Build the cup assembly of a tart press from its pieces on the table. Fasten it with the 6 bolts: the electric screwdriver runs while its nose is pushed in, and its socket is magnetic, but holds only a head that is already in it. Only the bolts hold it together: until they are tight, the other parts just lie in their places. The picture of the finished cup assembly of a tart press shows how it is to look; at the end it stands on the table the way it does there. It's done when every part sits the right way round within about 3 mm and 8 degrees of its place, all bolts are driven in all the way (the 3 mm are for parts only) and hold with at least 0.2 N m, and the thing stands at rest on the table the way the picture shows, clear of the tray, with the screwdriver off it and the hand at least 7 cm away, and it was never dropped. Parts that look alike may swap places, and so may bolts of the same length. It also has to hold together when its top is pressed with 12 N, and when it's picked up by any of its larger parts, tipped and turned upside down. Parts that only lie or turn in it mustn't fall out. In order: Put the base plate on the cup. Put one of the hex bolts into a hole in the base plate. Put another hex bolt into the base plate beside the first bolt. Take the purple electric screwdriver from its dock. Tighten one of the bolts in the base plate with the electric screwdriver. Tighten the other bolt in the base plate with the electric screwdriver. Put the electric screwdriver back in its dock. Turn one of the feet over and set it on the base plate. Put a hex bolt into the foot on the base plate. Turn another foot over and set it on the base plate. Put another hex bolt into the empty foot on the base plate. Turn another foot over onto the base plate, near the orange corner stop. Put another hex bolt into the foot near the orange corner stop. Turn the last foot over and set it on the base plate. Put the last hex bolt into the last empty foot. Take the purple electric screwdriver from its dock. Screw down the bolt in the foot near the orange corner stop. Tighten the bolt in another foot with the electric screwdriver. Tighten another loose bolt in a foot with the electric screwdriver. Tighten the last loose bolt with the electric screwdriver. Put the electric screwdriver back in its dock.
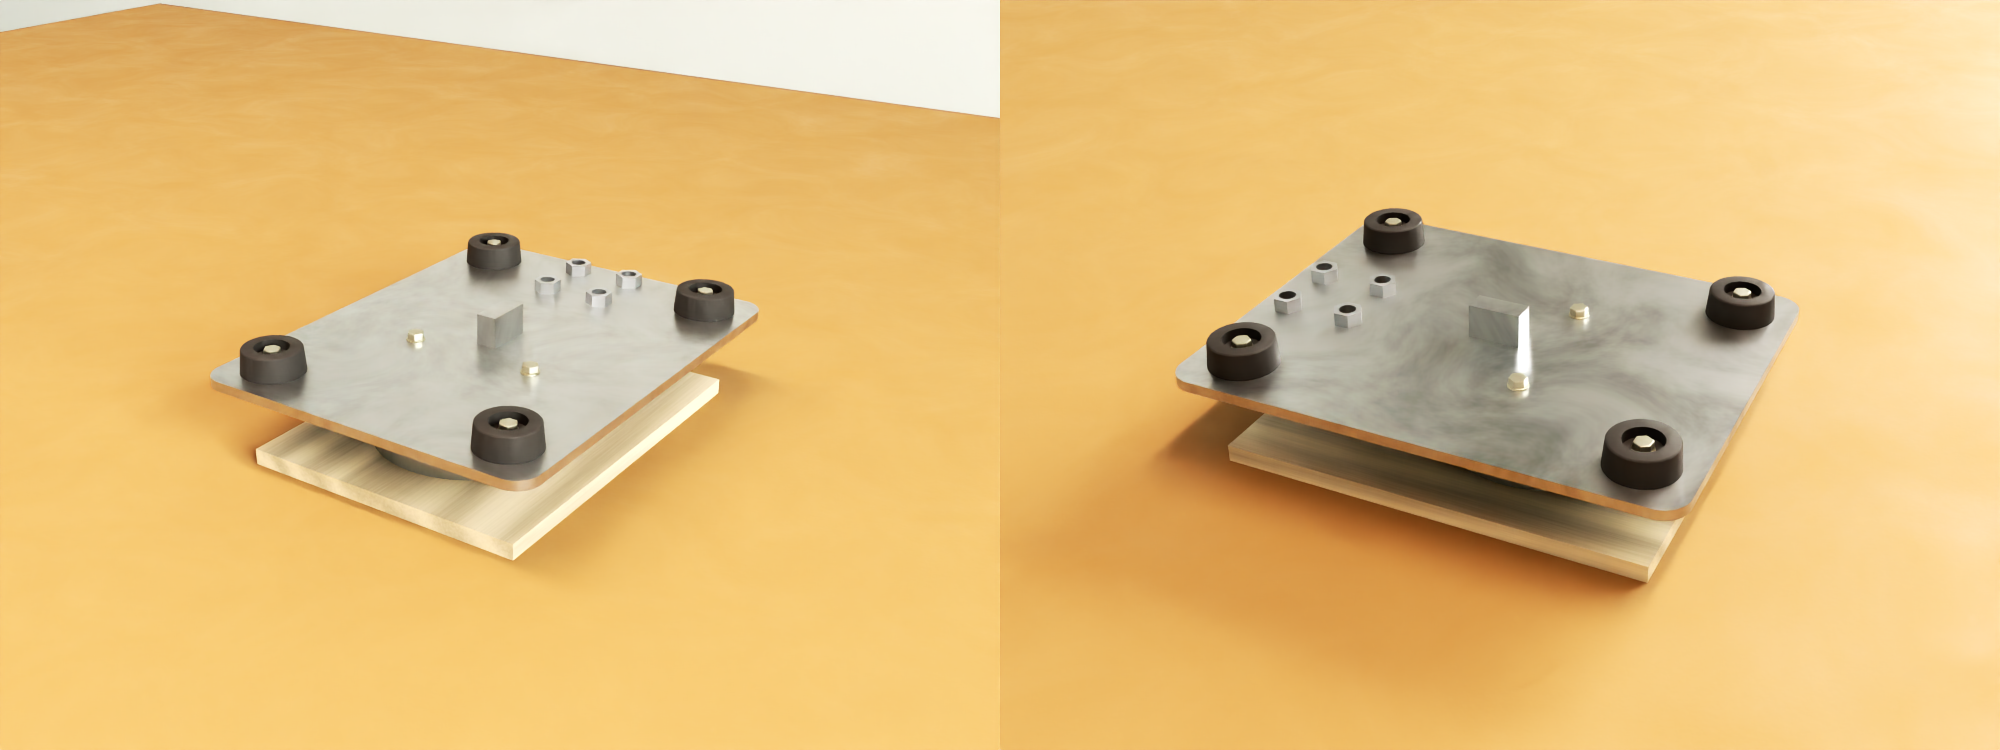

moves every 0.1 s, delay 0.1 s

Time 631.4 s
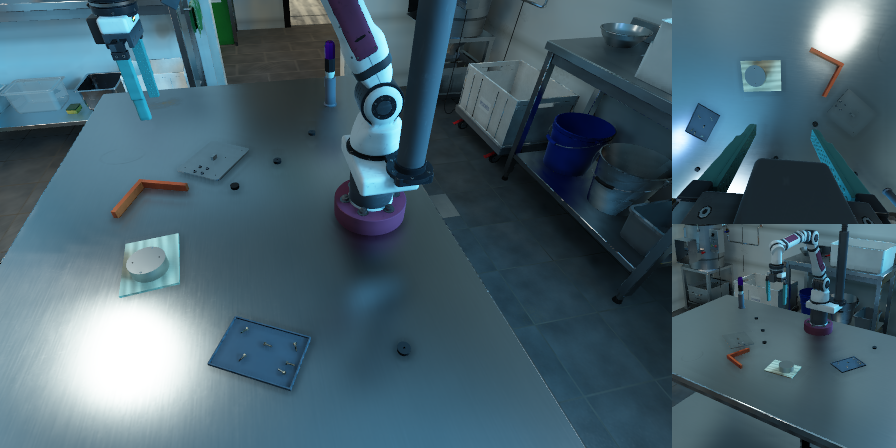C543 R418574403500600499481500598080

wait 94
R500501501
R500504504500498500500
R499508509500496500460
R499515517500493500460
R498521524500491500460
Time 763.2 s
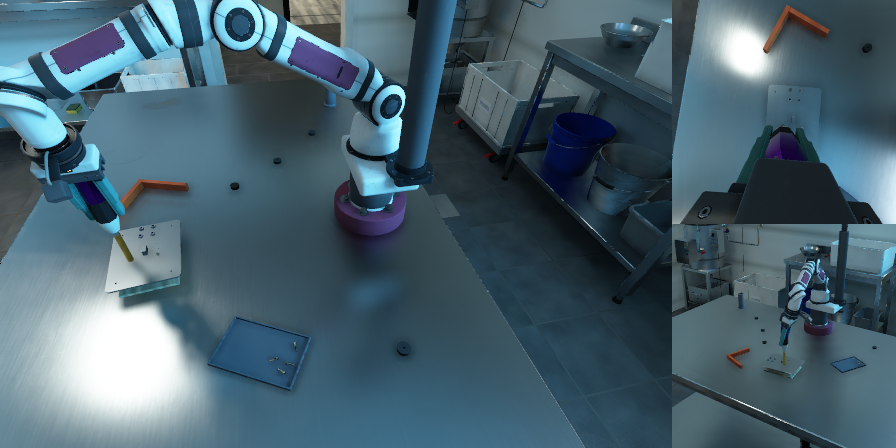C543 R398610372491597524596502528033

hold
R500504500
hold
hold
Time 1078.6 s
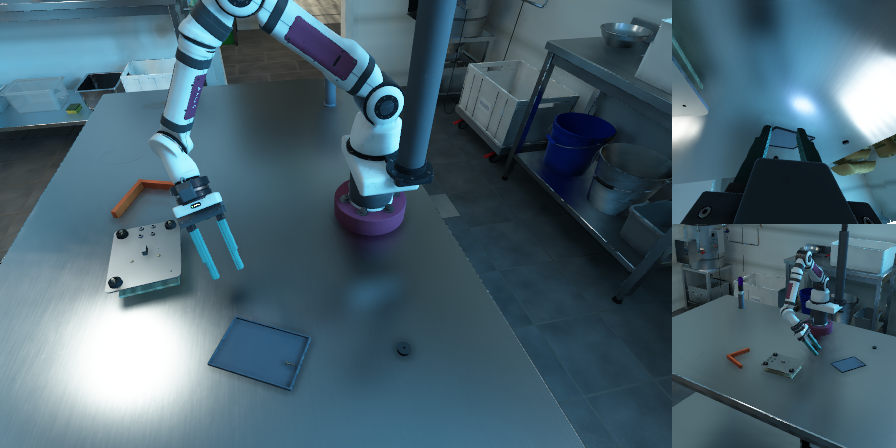C543 R452637358536580451592479533037

R541505476516492505500
R542504476516491506500
R542504478515491507500
R542504479515492508500
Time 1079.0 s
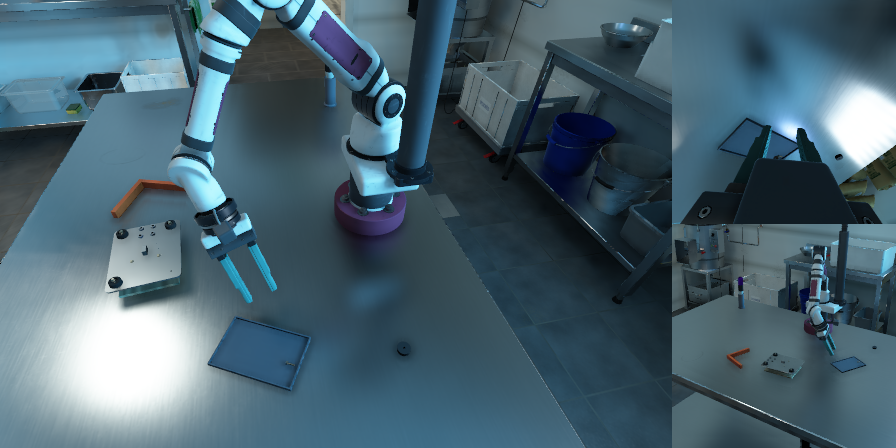C543 R469639348533591476589478539037

R542503480514492509500
R542503481513492510500
R542503483513491510500
R543503484513491510500
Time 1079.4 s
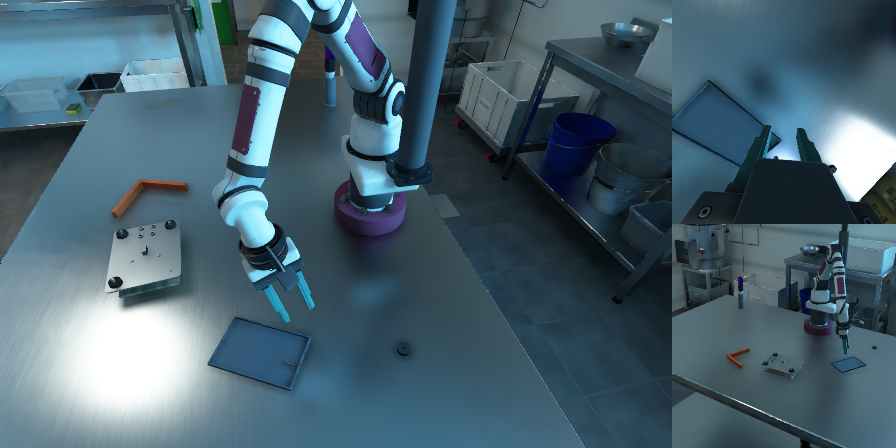C543 R486640341521598499587481545037

R542503485512492511500
R542502487511492512500
R542502488511492513500
R541502488510492513500
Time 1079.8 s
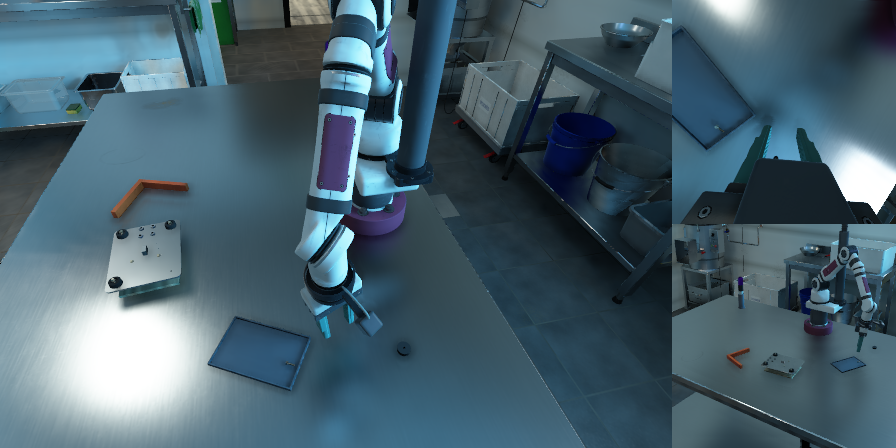C543 R503641335503598519584487552037

R540503489509492514500
R539503490508492514500
R535503492507493512500
R528502494505494510500
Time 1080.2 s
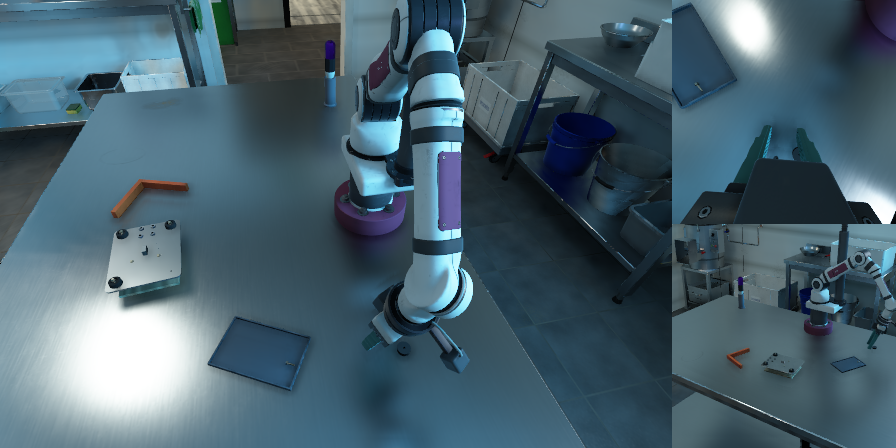C543 R520642331480593531579497561037

R520501496503496507500
R512500497502498504500
hold
hold
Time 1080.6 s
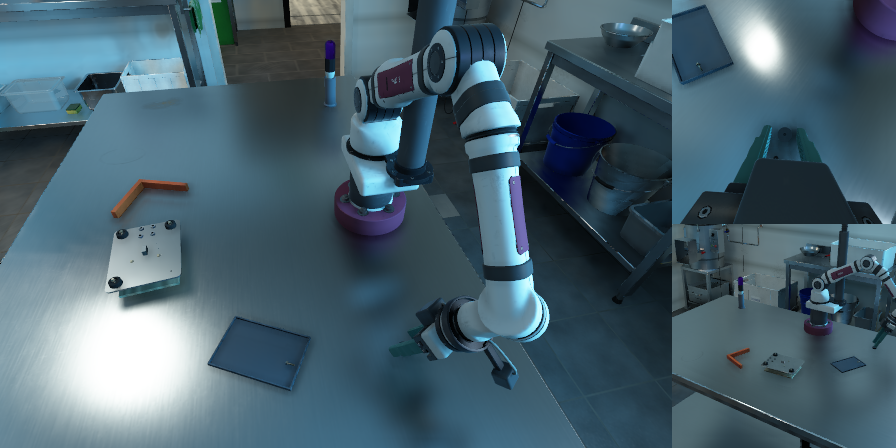C543 R528643329468588534576502565037

R500500500
hold
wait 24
R500501500
R500503501
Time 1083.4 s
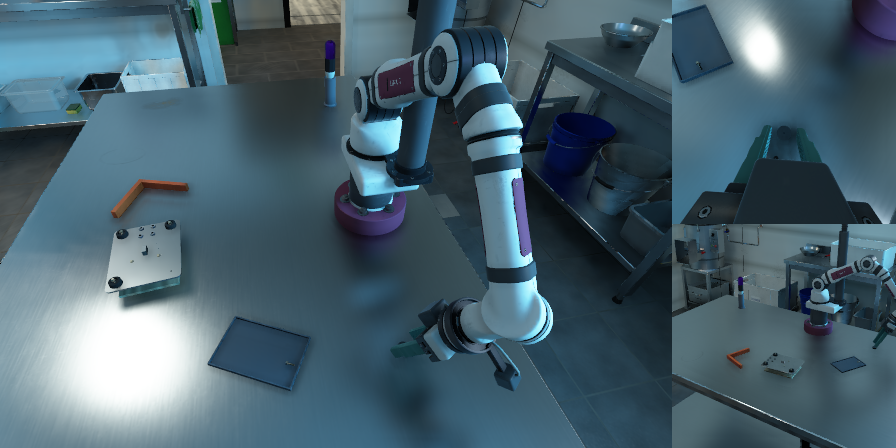C543 R529643329468588534576502565037

R500506501
R500508501
R500509501
R500508501
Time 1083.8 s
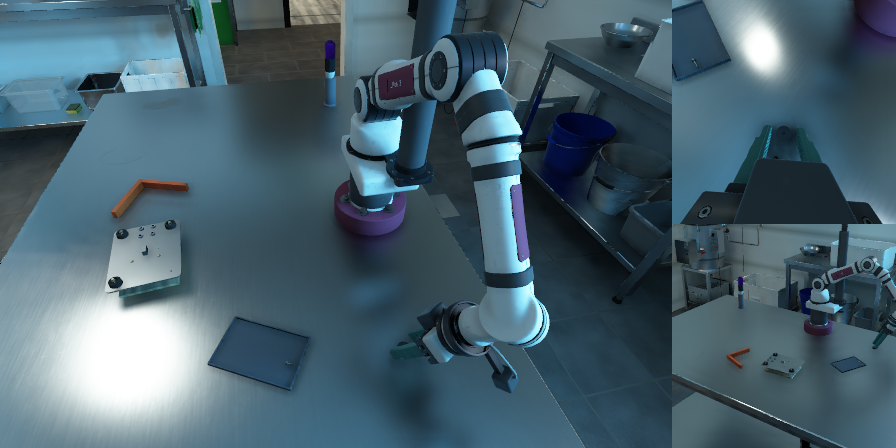C543 R529645329468588535576502566037

R500506500
R500504500
R500503500
R500502500500500500481
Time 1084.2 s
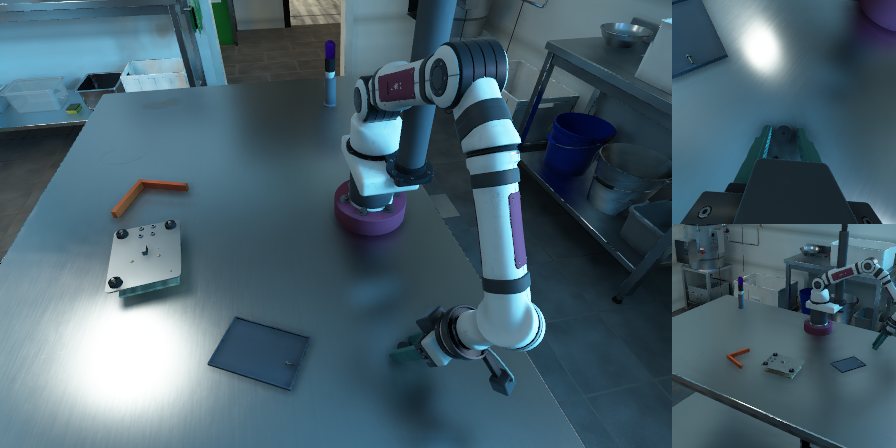C543 R529647329468588535576502565036

hold
hold
hold
hold
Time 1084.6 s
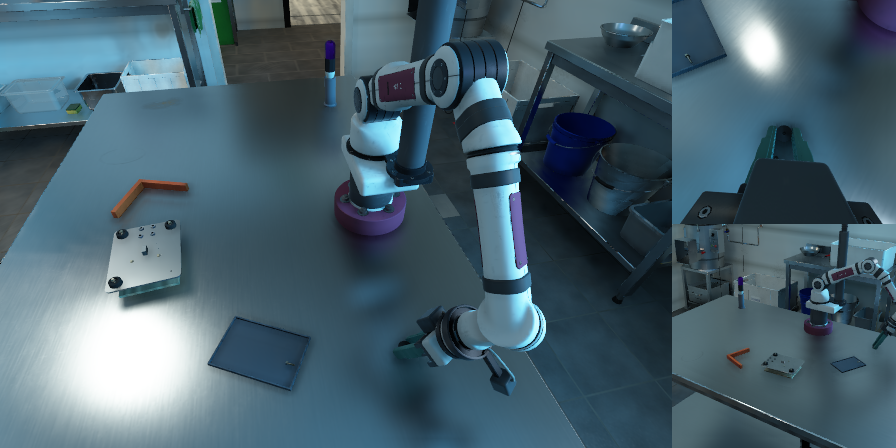C543 R529647329468588535576502565022

R498502499500499501493
hold
R499502500499500500504
R499502500499500500500
hold
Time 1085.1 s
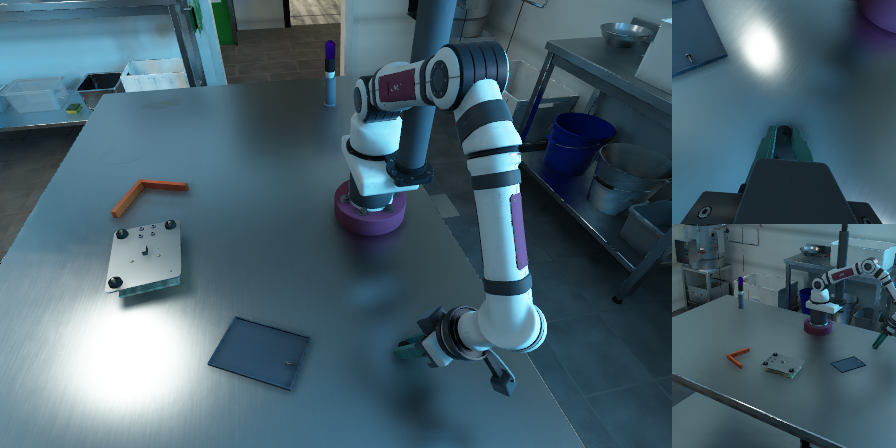C543 R529647329468588535575502566022

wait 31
R499500500
R499498499
R499494498499499498500
R499491496498498494500
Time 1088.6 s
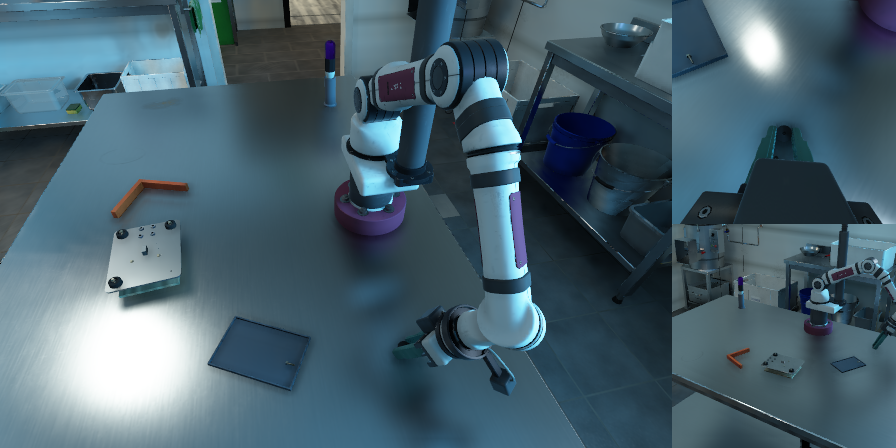C543 R529647329467588534575502566022

R497490493497496490500
R496491489496494487500
R496494487495493485500
R496496486494493484500
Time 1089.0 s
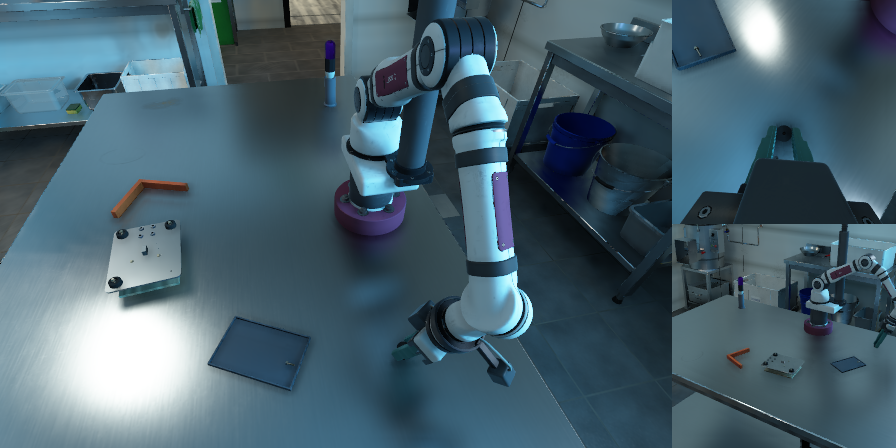C543 R528644326478593529571495570022

R496497485493493483500
R495497485493493483500
R495497485493492483500
R496497486493492483500
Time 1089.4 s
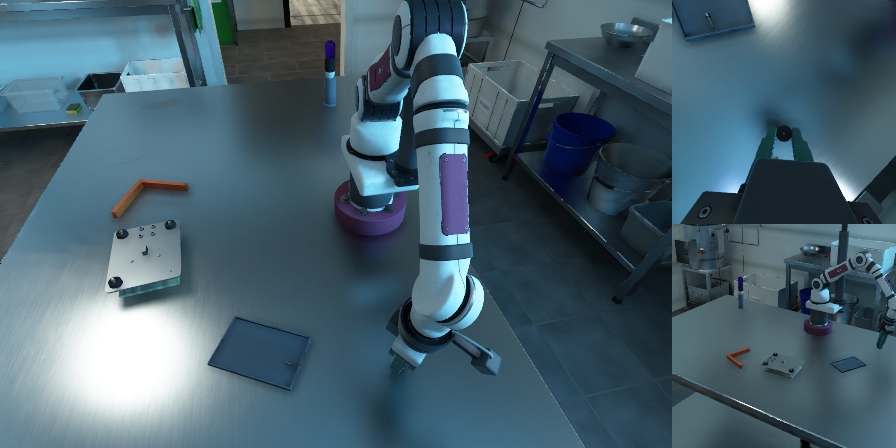C543 R526642320498598520561486578022

R495498486492493483500
R494498486492493483500
R494499486492492483500
R495500486492492483500
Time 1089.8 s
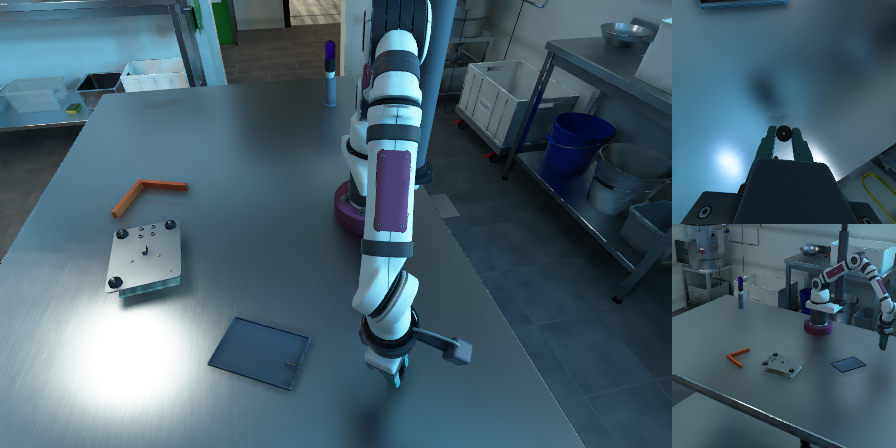C543 R524641314521597511548480586022

R495500486492492483500
R495500487492493483500
R494500487492493483500
R494499487491492483500
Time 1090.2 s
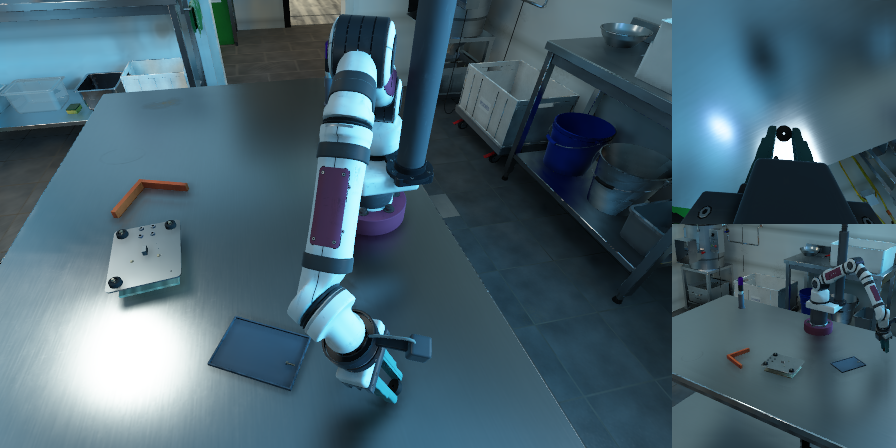C543 R522641309543590504533480592022

R494500487491492483500
R494501488491493483500
R493502488491493483500
R492502488490493484500
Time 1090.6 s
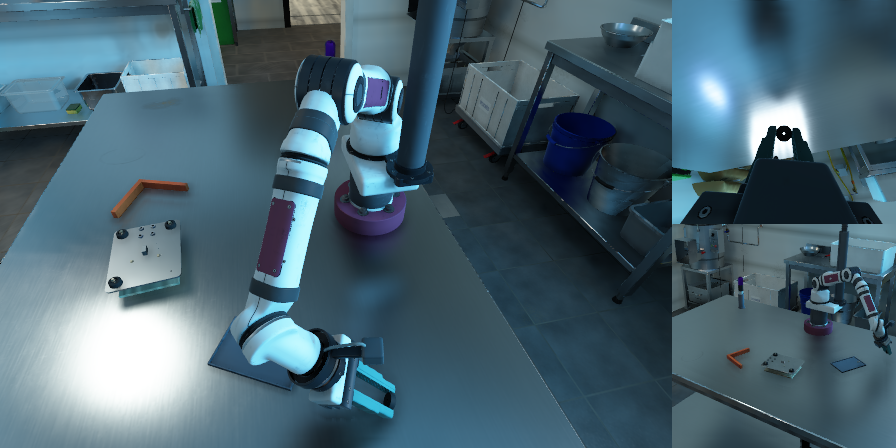C543 R520641303564577501518485597022

R493503488491493485500
R493505489492494486500
R494507492493495489500
R496508494495497492500
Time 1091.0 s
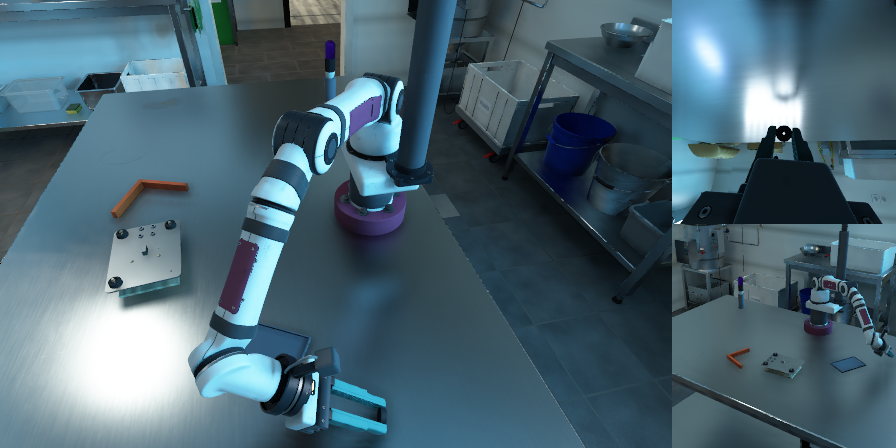C543 R517642298579561500505494600022

R498508497
R499507499499500498500
R499506500
hold
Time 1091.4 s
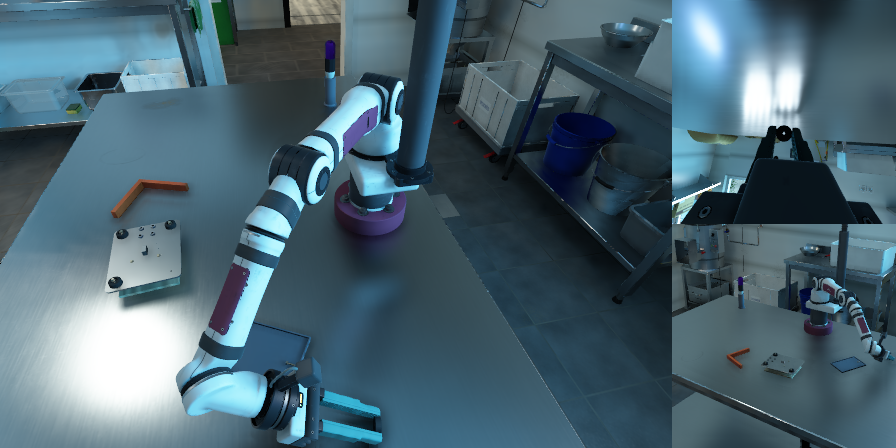C543 R516645297584555500502498600022

R500501500
hold
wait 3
R500500500500500500514
R500500500500500500510
